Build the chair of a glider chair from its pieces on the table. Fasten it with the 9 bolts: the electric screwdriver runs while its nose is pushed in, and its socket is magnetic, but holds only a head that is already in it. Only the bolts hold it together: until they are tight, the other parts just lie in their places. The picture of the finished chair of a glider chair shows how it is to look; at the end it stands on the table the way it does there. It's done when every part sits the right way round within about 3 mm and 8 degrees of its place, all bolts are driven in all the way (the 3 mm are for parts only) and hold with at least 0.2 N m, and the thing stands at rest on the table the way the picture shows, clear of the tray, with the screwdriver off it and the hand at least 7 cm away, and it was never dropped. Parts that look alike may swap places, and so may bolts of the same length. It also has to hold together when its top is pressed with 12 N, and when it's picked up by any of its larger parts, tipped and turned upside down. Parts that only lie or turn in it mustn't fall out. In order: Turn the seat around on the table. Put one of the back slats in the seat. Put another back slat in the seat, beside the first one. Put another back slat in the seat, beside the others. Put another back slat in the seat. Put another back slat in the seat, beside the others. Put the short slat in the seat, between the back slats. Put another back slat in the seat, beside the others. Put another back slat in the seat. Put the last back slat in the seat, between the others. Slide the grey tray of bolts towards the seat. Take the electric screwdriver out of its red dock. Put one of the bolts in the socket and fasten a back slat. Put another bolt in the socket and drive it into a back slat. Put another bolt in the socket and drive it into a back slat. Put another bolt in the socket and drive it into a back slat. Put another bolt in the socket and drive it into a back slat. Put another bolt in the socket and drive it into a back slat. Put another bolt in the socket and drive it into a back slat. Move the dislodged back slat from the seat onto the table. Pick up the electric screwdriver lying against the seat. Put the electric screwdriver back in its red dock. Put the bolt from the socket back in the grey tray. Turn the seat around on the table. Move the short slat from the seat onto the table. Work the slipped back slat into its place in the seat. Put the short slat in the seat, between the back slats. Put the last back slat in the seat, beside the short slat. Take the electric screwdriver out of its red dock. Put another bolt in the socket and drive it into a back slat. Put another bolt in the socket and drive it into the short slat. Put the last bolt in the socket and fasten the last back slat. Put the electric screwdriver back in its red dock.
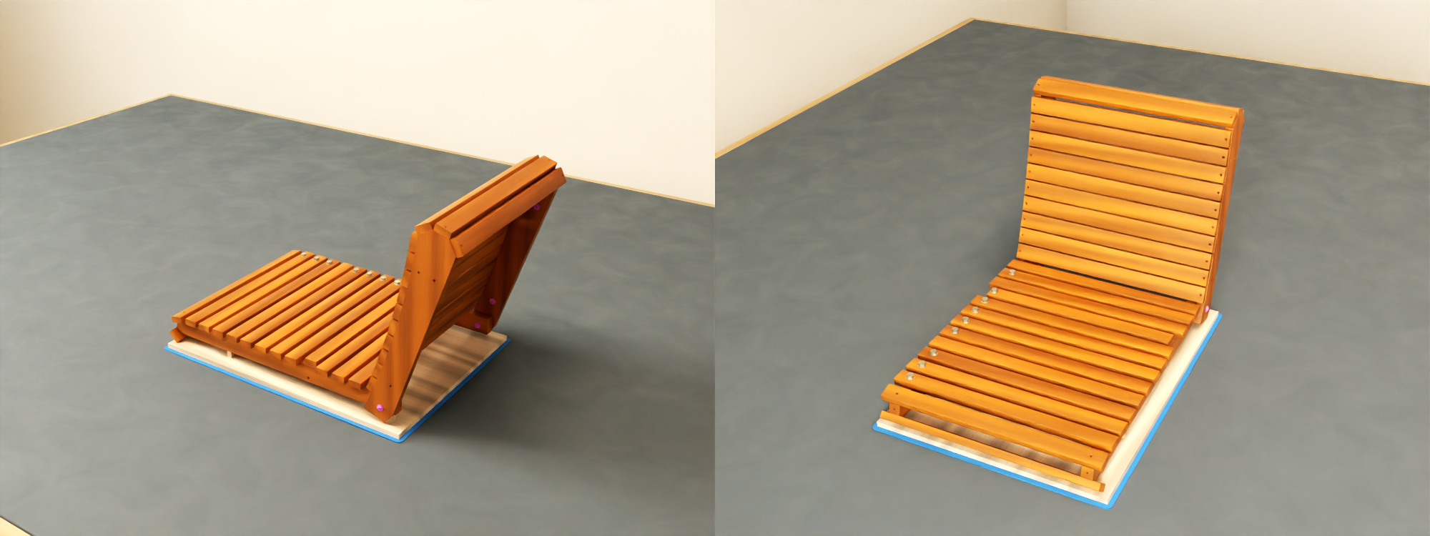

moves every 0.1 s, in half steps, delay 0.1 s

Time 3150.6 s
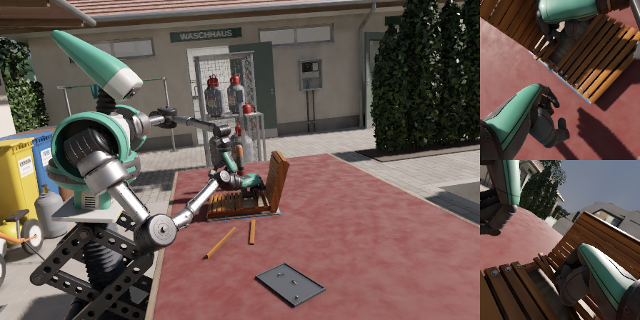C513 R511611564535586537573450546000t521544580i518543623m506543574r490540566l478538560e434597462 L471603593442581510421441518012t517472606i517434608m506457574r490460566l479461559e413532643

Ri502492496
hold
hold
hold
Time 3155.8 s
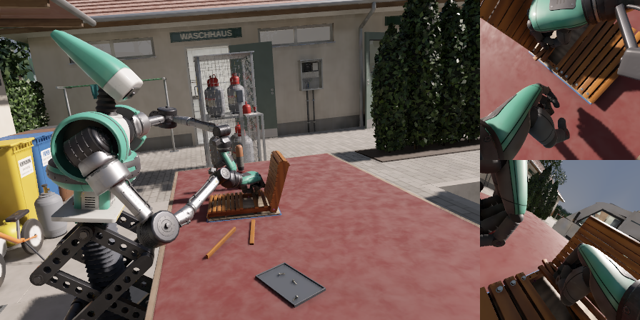C513 R511610569534586537573451547000t521544580i518542622m506543574r490540566l478538560e435597467 L471602593442581510421441518012t517472606i517434608m506457574r490460566l479461559e413532643

hold
hold
hold
hold
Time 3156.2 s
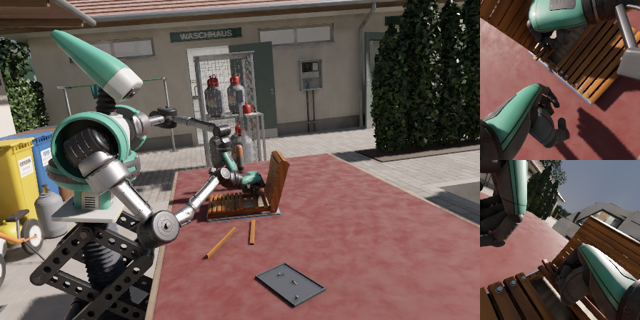C513 R511610569535586537573450546000t521544580i518542622m506543574r490540566l478538560e435597467 L471603593442581510421441518012t517472606i517434608m506457574r490460566l479461559e413532643

hold
Ri501494497
hold
hold
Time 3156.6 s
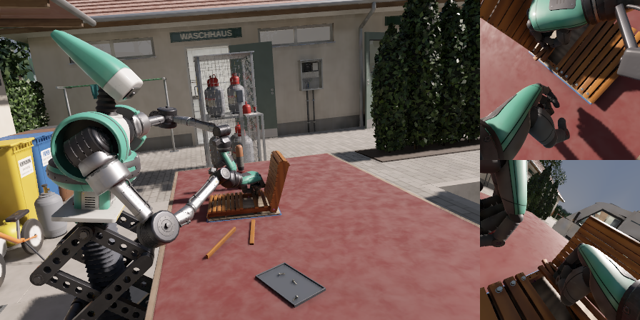C513 R511610569535586537573450546000t521544580i518542622m506543574r490540566l478538560e435597467 L471603593442581510421441518012t517472606i517434608m506457574r490460566l479461559e413532643

hold
hold
Ri501493497
hold
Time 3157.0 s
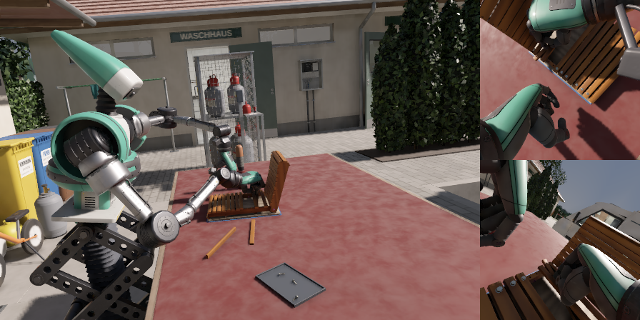C513 R511610569535586537573450546000t521544580i518542622m506543574r490540566l478538560e435597467 L471603593442581510421441518012t517472606i517434608m506457574r490460566l479461559e413532643

hold
Ri501492496
Ri500493496
hold
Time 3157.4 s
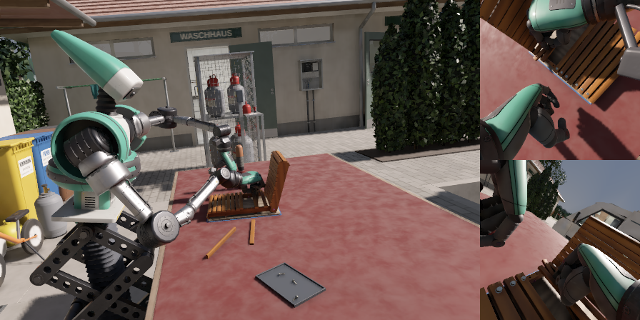C513 R511610569534586537573450547000t521544580i518541622m506543574r490540566l478538560e435597467 L471603593442581510421441518012t517472606i517434608m506457574r490460566l479461559e413532643

Ri501495497
Ri500496498
hold
Ri500497498
